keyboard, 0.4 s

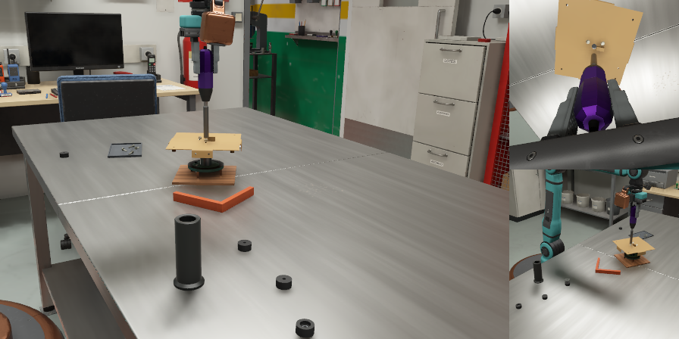R -115 121 1220, 0 100 0, 91 0 41, 34. Base. Camera 398, 1 29 96, 100 -2 0

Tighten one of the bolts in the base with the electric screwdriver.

> f3 x10
